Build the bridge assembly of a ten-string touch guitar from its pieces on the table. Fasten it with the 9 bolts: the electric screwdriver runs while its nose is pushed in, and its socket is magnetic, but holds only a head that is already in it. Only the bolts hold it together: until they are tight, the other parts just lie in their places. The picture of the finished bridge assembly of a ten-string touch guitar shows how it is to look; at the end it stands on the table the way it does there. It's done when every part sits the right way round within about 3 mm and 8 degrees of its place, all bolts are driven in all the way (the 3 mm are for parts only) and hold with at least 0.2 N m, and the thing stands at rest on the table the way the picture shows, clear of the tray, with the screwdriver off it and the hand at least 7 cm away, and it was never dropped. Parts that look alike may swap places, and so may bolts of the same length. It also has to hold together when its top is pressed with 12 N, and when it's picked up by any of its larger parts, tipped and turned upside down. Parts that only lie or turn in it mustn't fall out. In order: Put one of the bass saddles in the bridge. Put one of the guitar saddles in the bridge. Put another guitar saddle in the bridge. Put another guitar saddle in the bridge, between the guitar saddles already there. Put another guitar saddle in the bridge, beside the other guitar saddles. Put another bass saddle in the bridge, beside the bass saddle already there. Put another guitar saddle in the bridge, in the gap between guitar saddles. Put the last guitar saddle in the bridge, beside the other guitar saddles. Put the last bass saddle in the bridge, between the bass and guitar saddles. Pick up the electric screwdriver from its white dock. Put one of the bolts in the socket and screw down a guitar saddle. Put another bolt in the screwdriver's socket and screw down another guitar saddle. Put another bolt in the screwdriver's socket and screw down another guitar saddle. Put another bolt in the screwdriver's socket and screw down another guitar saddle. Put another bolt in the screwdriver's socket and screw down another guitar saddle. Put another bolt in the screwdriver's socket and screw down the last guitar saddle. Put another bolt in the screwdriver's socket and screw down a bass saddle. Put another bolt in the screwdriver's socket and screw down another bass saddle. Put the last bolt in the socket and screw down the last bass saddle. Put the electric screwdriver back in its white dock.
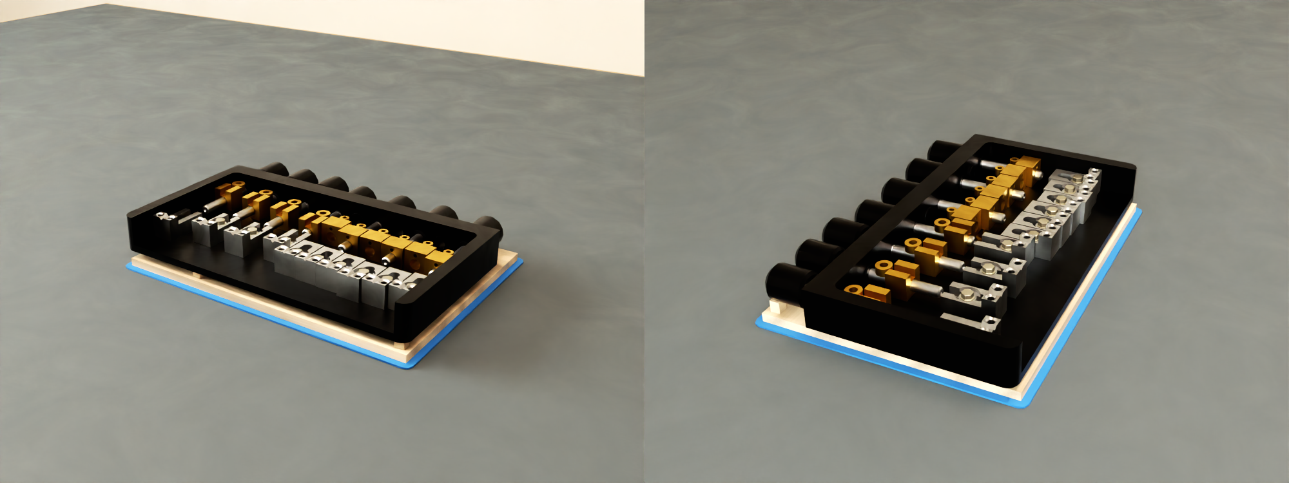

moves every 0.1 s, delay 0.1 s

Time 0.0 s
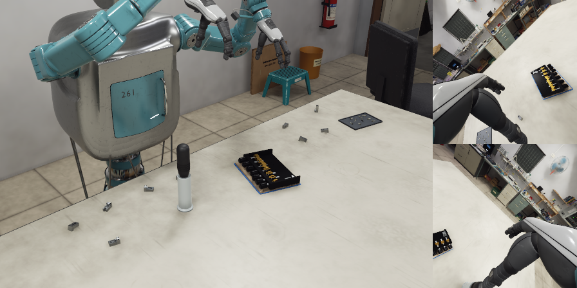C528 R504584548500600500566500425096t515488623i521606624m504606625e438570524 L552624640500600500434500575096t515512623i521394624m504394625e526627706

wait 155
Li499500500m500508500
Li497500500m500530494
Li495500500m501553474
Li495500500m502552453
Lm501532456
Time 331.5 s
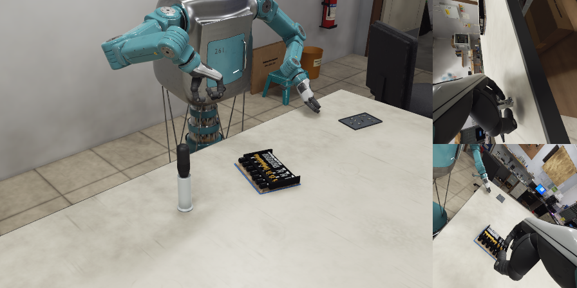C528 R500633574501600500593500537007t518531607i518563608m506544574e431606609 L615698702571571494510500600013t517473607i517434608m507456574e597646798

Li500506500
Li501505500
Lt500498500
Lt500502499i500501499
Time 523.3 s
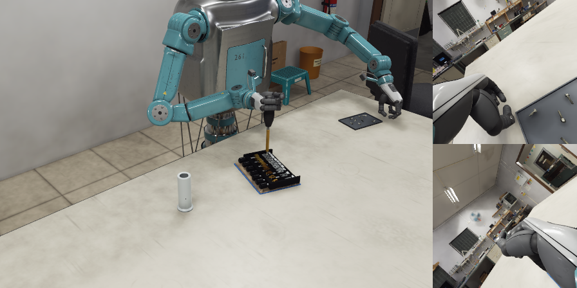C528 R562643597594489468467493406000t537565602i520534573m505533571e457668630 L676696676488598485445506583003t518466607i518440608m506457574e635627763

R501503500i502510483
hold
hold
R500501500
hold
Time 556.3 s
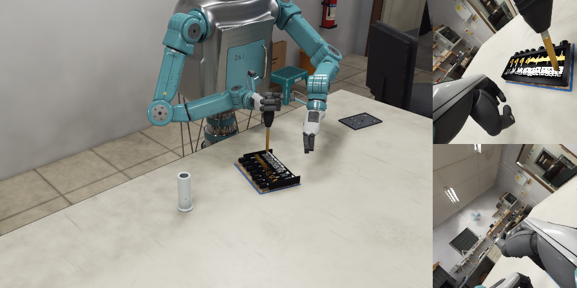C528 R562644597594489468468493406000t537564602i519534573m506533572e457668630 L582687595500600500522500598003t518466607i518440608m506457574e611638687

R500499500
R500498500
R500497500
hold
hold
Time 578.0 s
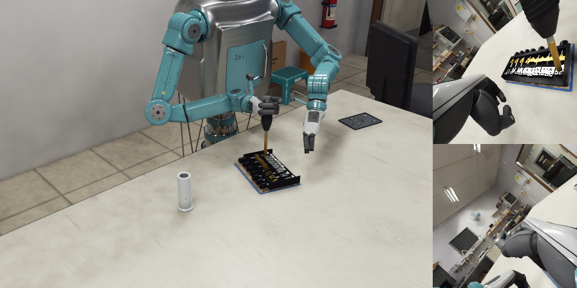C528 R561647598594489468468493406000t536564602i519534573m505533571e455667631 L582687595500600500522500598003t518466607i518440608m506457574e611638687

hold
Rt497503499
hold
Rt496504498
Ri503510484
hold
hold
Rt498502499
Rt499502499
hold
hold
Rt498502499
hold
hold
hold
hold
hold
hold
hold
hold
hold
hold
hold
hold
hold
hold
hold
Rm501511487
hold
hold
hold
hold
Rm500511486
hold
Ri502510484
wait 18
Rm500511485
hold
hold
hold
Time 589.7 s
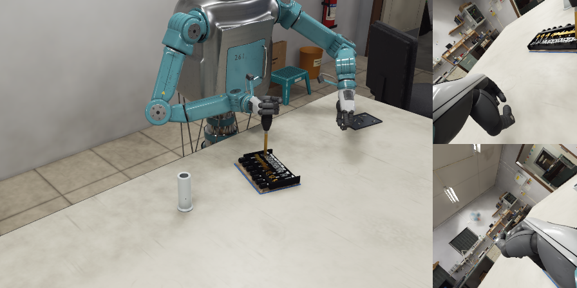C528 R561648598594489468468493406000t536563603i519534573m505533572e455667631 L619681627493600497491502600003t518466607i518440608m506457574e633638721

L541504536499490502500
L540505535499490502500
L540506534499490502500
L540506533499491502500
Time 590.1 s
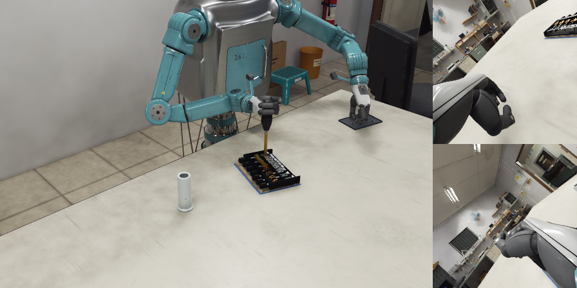C528 R561648598594489468468493406000t536563603i519534573m505533572e455667631 L636683642491599494476504597003t518466607i518440608m506457574e636635739

L539507533499491502500
L539508534499490502500
L539510534499490501500
L540512534499490501500
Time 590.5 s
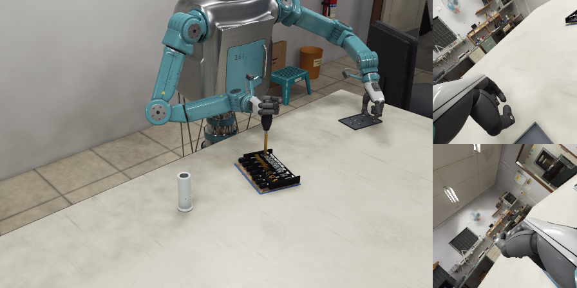C528 R561648598594489468468493406000t536563603i519534573m505533572e455667631 L653686656489599491462504592003t518466607i518440608m506457574e637631752

L539514533499490502500
L539516533498490501500e499492515
L535516530498491501500
L527513524499493501500
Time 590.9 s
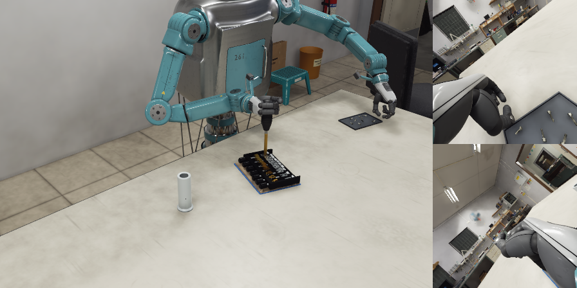C528 R561648598594489468468493406000t536563603i519534573m505533572e455667631 L669693670489599487449506586003t518466607i518440608m506457574e636627761

L517509515500496500500
L508505507500498500500
hold
hold
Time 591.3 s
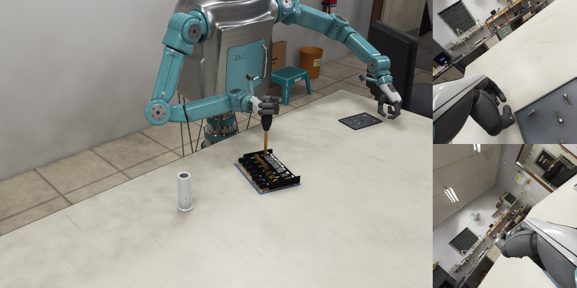C528 R561647598594489468468493406000t536563603i519534573m505533572e455668631 L675696676488598485444506583003t518466607i518440608m506457574e635627763

hold
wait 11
Ri502511485
L497500501500499499500
L488502502499498499500
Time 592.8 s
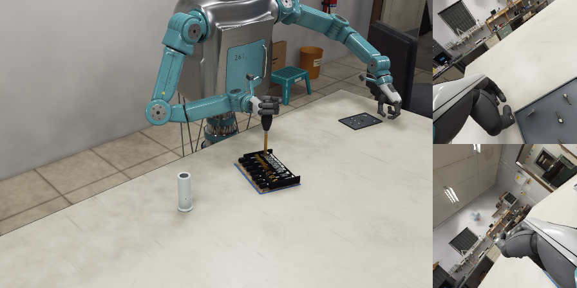C528 R561648598594489468468493406000t536563603i519534573m505533572e455668631 L675696675489598486444506583003t518466607i518440608m506457574e635627763

L479504504498496498500
Rt498503499 L474506505497496498500
L476507504497496498500
Rt497504498 L486508502
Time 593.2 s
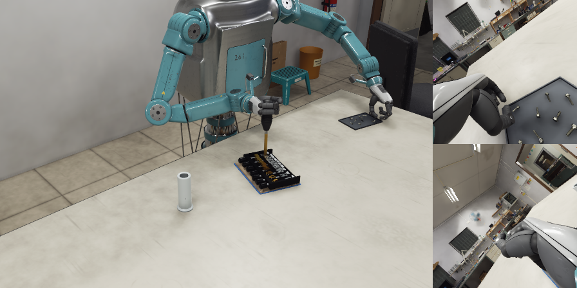C528 R561647598594489468468493406000t536563603i519534573m505533572e455668631 L667698677492598482440510580003t518466607i518440608m506457574e633626768

L496507501
L500506500
Rt496504498i503510484 L500506501
L500505501
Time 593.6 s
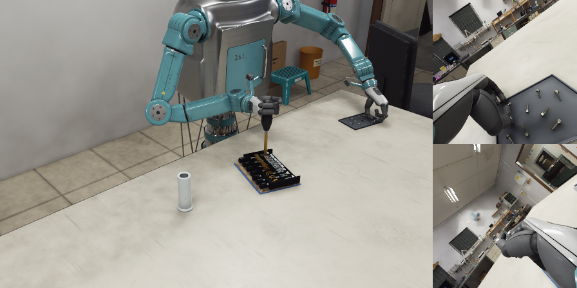C528 R561647598594489468468493406000t536564602i519534573m505533572e455668631 L665700677493598481439511579003t518466607i518440608m506457574e632628769

Rt497504498m501511486 L499504501
Rt499502499 L498504503501500501500
L496504505503500503500i500500501
L495504506504501503500t500501500
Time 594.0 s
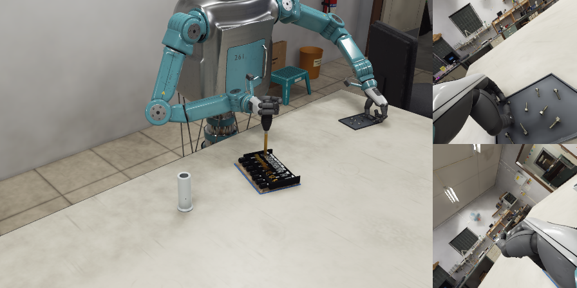C528 R561648598594489468468493406000t536564602i520534573m506533572e455668631 L664701678493598481439510579002t518465606i518440607m506457574e632628769

L495504506503501502500t499500501i500502501
Rt498502499 L496503506t500499500i500503499m500500499
L496503506501500501500t500496498i501505497m500500497
L497504505t501494497i502507496
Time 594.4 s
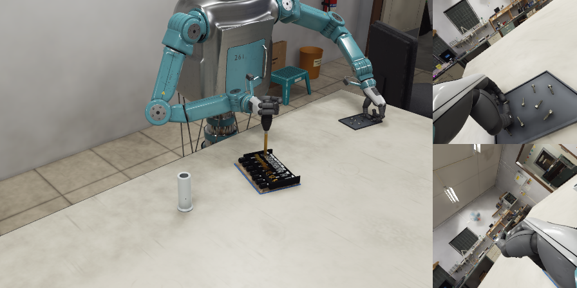C528 R561648598594489468468493406000t536563603i520534573m506533572e455667631 L662701680490598485440507579000t518463605i518441608m506457573e632627770

Rm500511486 L498504503t500496498m500500497
L499503501t500498500i500502499m500500497
L499503500t500502502i499499502m500500497
Lt500501502i499499501m500500497
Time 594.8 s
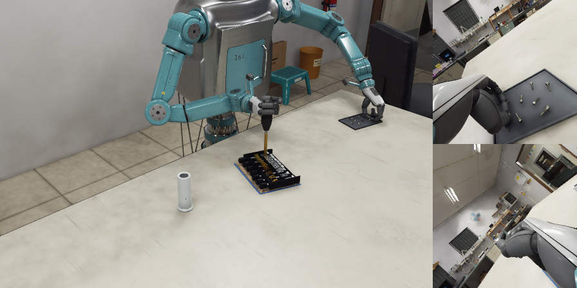C528 R561648598594489468468493406000t536563603i520534573m506533572e455667631 L662702681490598485440506579000t518459603i519445605m506457569e632626771

Lt500499501i500502500m500500497
Lt500498500i500503499m500500497
Li501504498m500500497
Lt501496499i501505498
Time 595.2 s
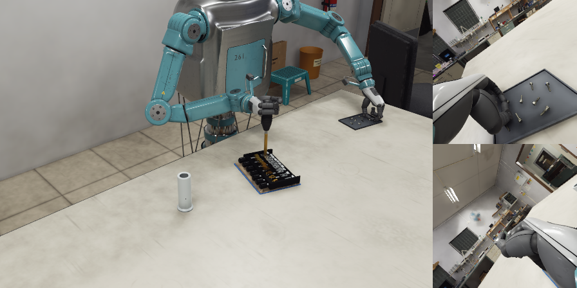C528 R561648598594489468468493406000t536563603i520534573m506533572e455667631 L662702681490598485440506579000t518459603i519445606m506457566e632626771

Lm500499498
hold
Ri502510483 L500501500
L500498500t501495499i501505498m500499499
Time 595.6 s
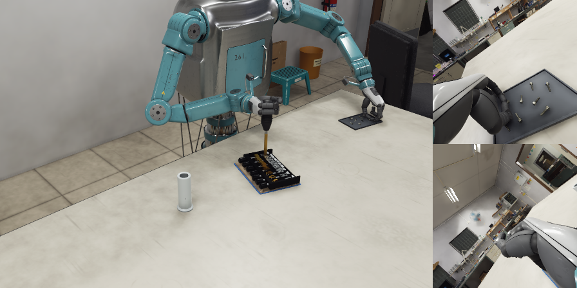C528 R561648598594489468468493406000t536563603i520534573m506533572e455667631 L662702681490598485440506579000t518459604i519446606m506456564e632626771

L500495501
L500492501i501506497
L501490500t501494497
L500490499
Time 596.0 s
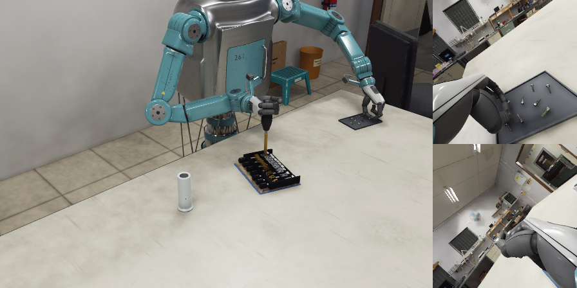C528 R561648598594489468468493406000t536563603i519534573m506533572e455668631 L662699681490598485440506579000t518459605i519446607m506455563e632625772

L500493499t500494497
hold
hold
Rm500511485
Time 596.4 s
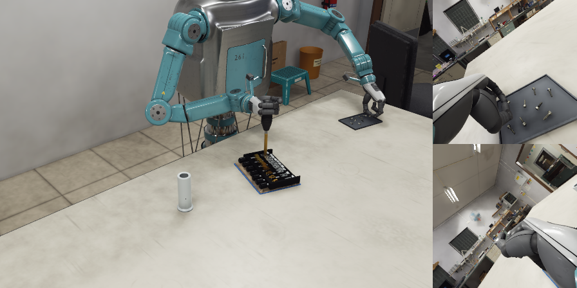C528 R561647598594489468468493406000t536563603i519534573m505533571e455668631 L662697681490598485440506580000t518459605i519446607m506455563e632624772

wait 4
R500499500 L501499493
R500498499 L502498483500499500500
R500494499i502510484 L500497471500498500500
R499488499m500511486 L497496462500498500500
